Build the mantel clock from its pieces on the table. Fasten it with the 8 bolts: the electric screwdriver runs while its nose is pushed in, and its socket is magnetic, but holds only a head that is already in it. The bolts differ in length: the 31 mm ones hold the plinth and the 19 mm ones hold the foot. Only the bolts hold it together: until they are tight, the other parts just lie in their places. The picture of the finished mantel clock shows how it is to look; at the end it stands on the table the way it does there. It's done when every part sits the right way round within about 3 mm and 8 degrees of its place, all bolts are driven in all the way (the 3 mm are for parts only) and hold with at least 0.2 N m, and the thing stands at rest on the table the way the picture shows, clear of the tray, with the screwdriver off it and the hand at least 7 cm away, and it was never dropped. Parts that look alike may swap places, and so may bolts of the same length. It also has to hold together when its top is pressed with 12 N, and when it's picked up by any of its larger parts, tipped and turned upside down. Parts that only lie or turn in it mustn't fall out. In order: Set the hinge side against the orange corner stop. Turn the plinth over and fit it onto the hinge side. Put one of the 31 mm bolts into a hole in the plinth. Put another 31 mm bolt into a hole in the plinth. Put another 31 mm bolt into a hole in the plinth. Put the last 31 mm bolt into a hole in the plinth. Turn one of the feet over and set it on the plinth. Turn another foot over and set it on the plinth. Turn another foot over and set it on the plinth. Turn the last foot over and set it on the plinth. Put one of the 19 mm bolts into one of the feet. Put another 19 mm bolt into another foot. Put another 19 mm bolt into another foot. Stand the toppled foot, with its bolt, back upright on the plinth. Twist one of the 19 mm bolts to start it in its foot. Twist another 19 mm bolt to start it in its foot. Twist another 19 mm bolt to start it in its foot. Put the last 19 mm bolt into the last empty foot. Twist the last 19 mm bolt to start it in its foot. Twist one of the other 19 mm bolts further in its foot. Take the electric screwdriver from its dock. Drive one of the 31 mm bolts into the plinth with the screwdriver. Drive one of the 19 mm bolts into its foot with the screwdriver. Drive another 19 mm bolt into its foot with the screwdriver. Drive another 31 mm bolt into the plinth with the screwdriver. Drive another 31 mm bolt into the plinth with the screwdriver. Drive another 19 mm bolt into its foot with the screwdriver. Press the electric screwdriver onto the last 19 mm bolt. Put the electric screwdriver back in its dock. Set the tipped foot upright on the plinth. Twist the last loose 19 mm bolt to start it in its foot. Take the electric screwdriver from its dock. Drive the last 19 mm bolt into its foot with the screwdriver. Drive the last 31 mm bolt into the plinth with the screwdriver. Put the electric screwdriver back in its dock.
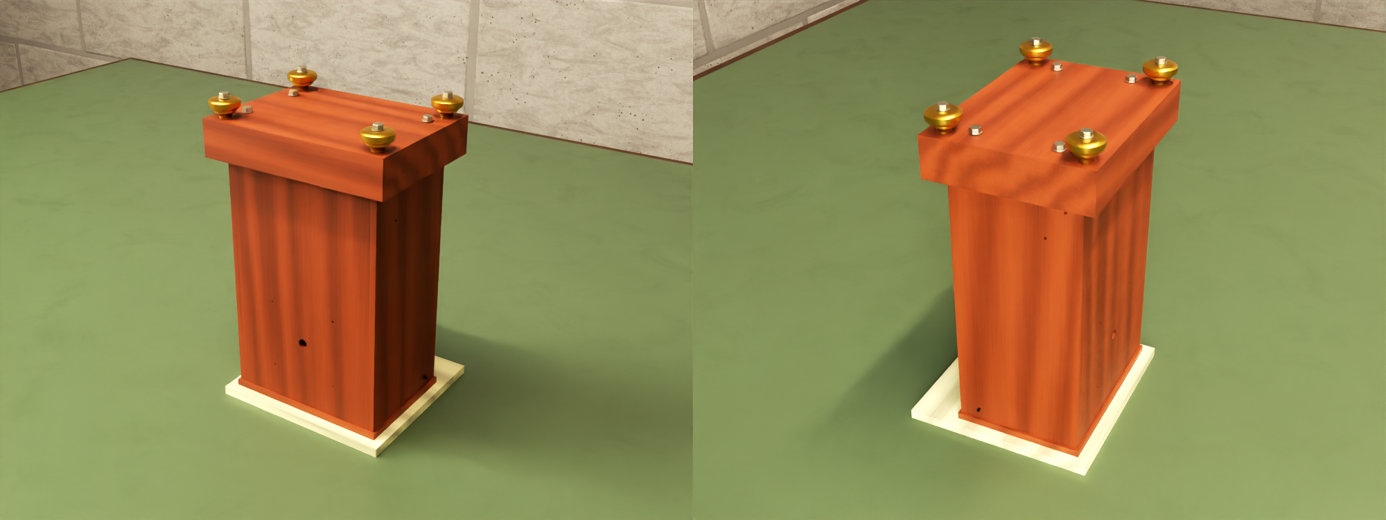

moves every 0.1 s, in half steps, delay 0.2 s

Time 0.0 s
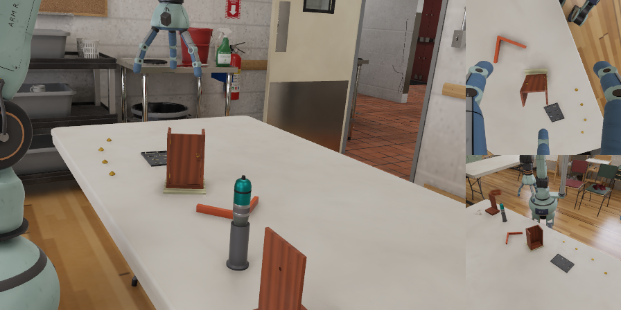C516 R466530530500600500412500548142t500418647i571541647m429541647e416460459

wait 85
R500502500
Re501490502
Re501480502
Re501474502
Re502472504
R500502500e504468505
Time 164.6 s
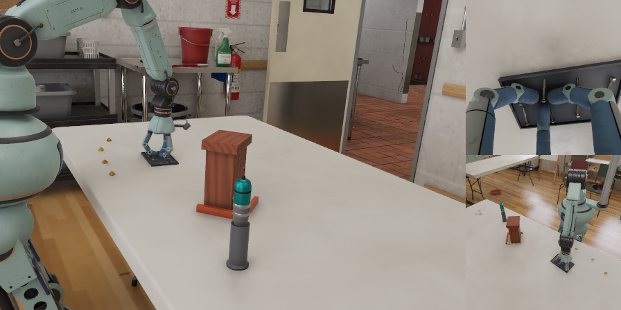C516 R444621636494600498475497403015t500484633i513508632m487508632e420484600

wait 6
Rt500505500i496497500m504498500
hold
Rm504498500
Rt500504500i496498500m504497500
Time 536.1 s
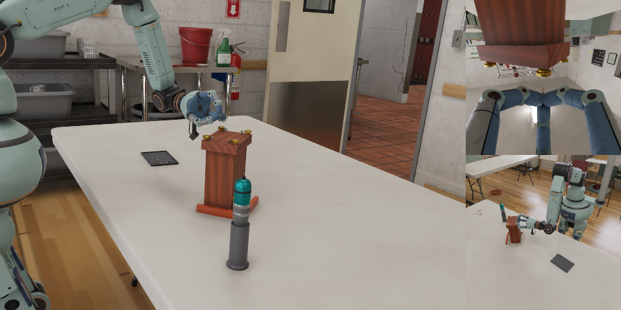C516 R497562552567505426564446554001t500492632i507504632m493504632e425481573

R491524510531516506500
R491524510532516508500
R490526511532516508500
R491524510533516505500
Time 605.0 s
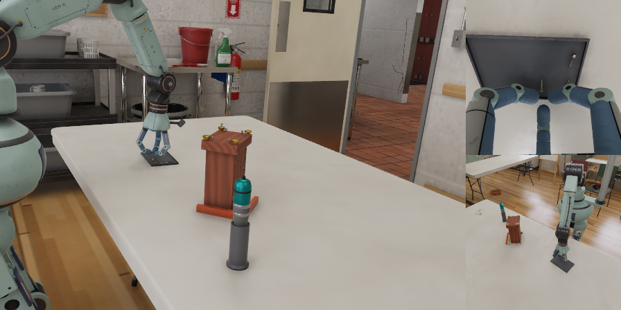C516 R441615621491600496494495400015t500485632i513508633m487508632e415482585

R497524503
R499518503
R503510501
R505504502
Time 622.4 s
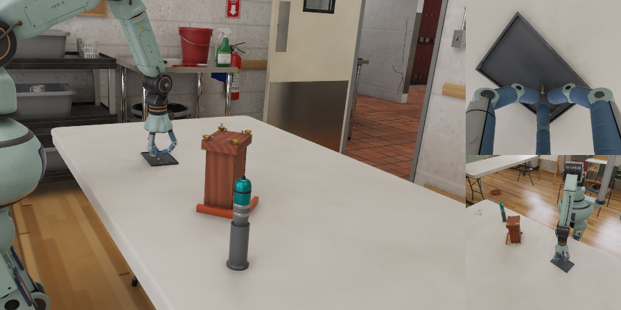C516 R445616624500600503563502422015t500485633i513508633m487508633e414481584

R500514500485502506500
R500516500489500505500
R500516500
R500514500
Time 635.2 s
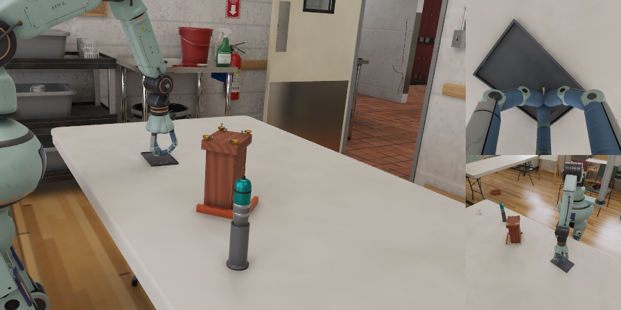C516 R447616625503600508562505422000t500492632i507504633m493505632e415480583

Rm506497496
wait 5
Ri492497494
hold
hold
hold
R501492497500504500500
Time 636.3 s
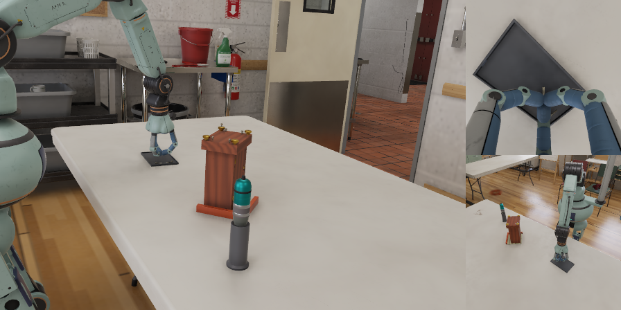C516 R447616625503600508562505422000t500492632i507504632m493505632e415480583

R506478493501508502500
R511466484500514504500
R513462475499524509500
R517458469500530511500m506496496
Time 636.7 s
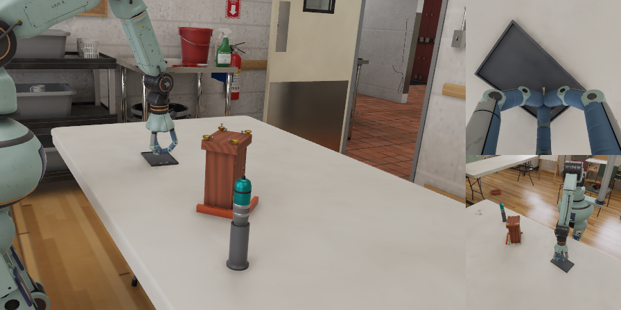C516 R447613624503600509559505419000t500492632i507505632m493505632e415477581

R519458468501534513500
R521456467501534513500
R521456467501534513500i493496494m506497496
R521458467501534513500
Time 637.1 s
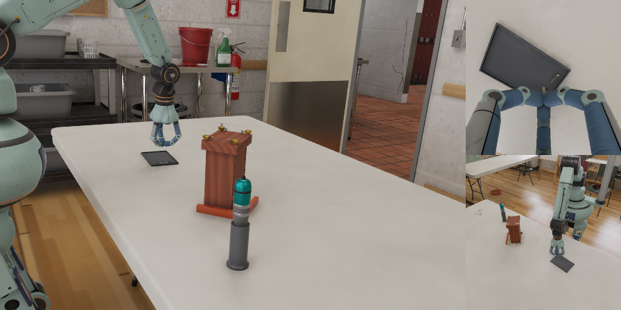C516 R451603617496599509538510408000t500492633i507505632m493504632e417470574

R520460470503534512500
R521458469504534514500
R524458466504534514500
R526458465504534514500
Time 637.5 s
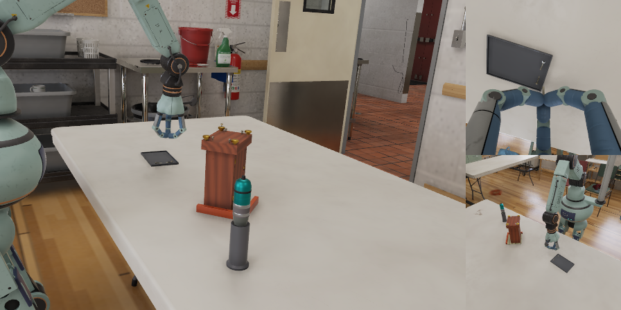C516 R455594610490599513511514402000t500492633i507505632m493504632e419464566

R522460465506534515500
R520458465506534515500
R521458467506534515500
R519458468506532515500
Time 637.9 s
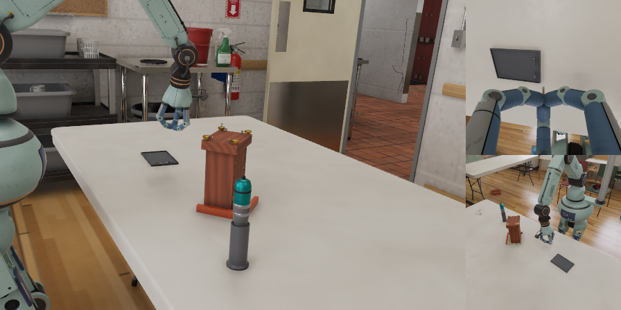C516 R460584602484596521483518403000t500492633i507505632m493504632e420459557

R520458465506532515500
R520456465508532514500
R519458468509532516500
R519458468509532516500
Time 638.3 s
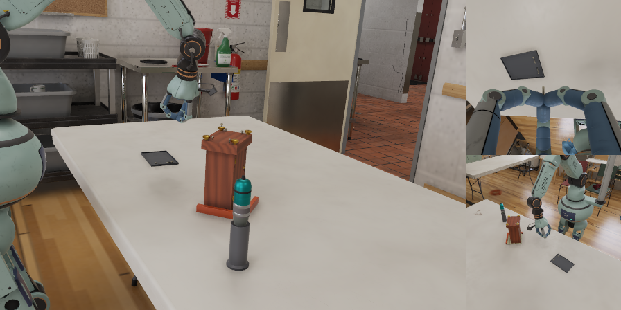C516 R464575595480593531458520412000t500492633i507505632m493504632e420455549

R521460467511532515500
R520458465513532514500
R520458465513530514500
R520458465512530517500
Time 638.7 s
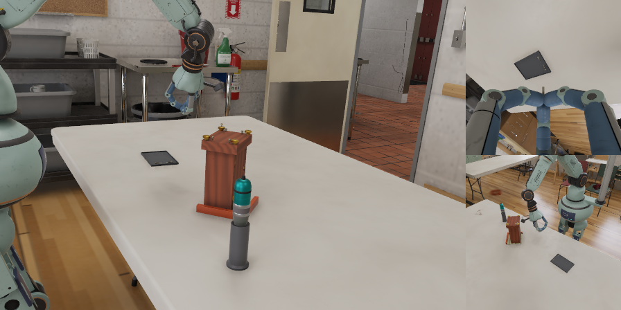C516 R469565588479588543435521427000t500492633i507505632m493504632e420452541

R520456465513530516500
R520460465513530516500
R521464463513530516500
R523470462516528517500
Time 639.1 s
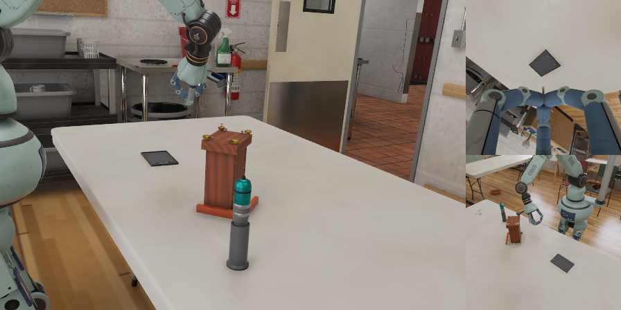C516 R473555581481581556418518446000t500492633i507505632m493504632e419449533

R522476460517528519500
R523484457514528518500
R522490456514528518500
R522496456517526519500
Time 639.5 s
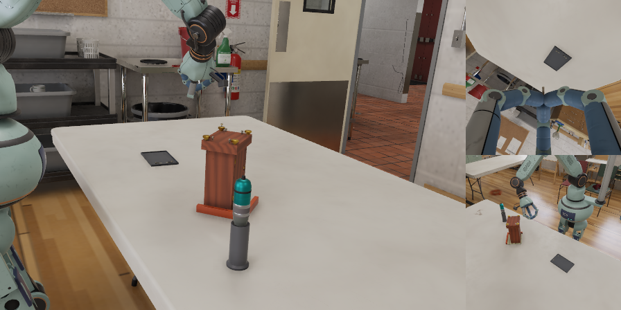C516 R478549573485571569406511468000t500492633i507505632m493504632e420449526

R522504456518526521500
R524510455518526521500
R525512452519526520500
R528514453519524520500
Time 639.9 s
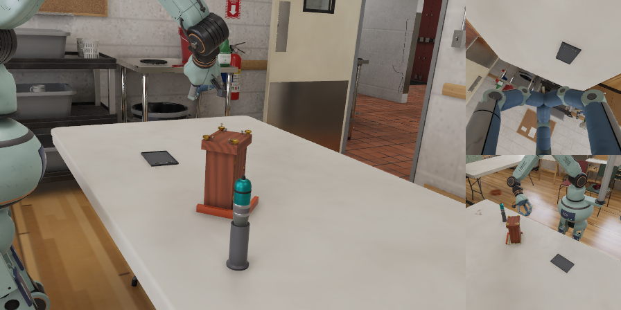C516 R483548563491560579401499489000t500492633i507505632m493504632e425453518

R528514453519524518500
R526516454519524518500t500504497
R527516451521524519500
R529516451523524518500
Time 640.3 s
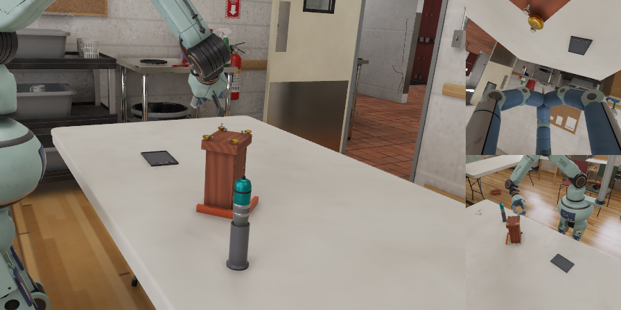C516 R490551553498547588401485506000t500492633i507505632m493504632e431461509

R530516448524524516500
R530516448524522516500
R532518447526522515500i493495494
R534520446525522513500
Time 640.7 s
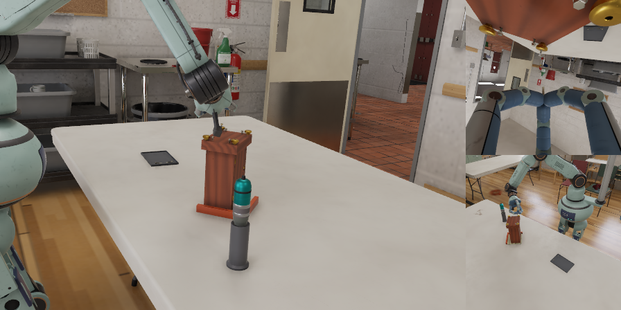C516 R496554541509531595407470519000t500492633i507505632m493504632e436471500

R535520444526522510500
R532518447525520509500m505498497
R527518451523518508500
R524518459520514507500
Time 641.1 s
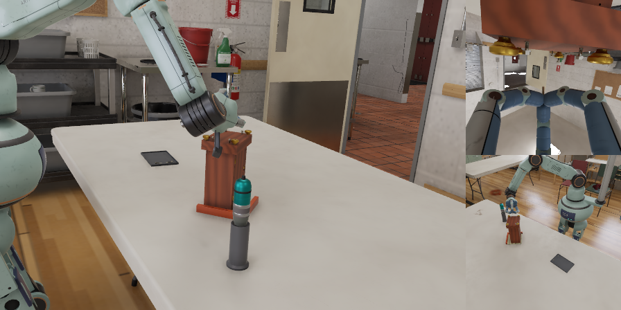C516 R504557529522514596414456526000t500492633i507504632m493504632e440483491

R518520471514510503500
R510520483509508501500
R503512492
hold
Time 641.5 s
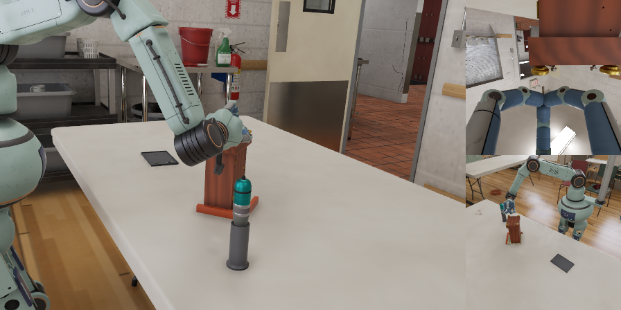C516 R509561521531502595418450528000t500492633i507504632m493504632e441492486

R500500500
hold
hold
hold
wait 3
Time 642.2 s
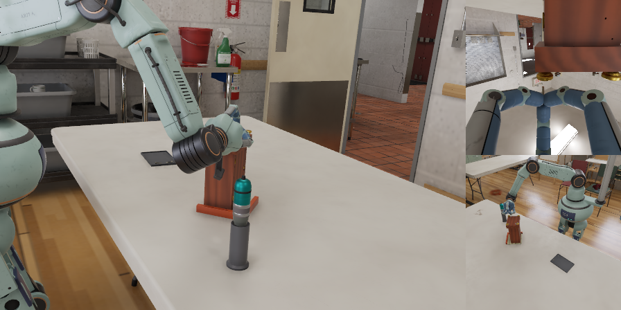C516 R509562521532501595418450528000t500492633i507504632m493504632e441492486

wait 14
Ri495497496m505497497
R497502499t500503497m504498497
R495504498t500502498i496498497m503498498
R497504497i497498497m502498498
Ri497498498m502499499
Rt500502499i498499498
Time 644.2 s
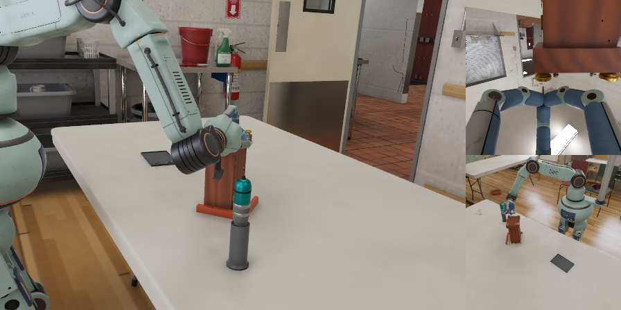C516 R508562520532501595418450528000t500492633i507504632m493504632e441493485

hold
Rm501499499
Rt500501499
hold
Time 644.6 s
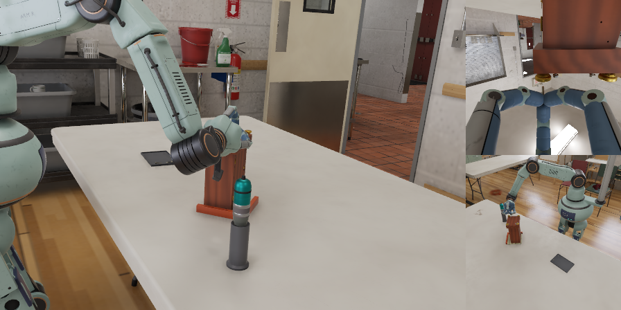C516 R508562520532501595418450528000t500492633i507504632m493504632e441493485

Ri498499499
Rm501500500
hold
hold
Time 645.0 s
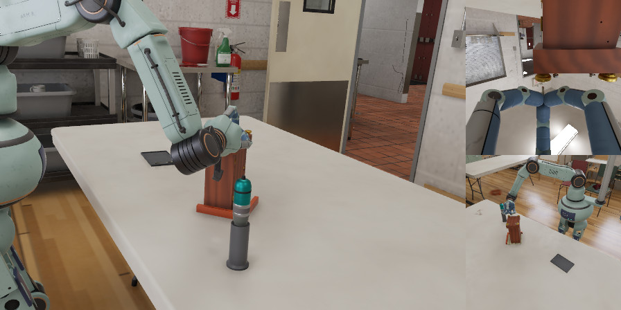C516 R508562520532501595418450528000t500492633i507504632m493504631e441493485

hold
hold
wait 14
Ri499498498
hold
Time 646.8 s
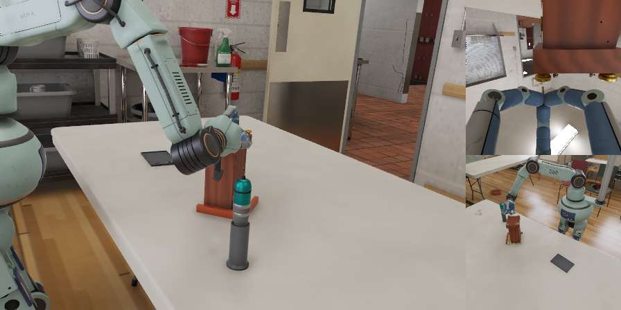C516 R508562520532501595418450528001t500492633i507504633m493504632e441493485

hold
hold
hold
hold
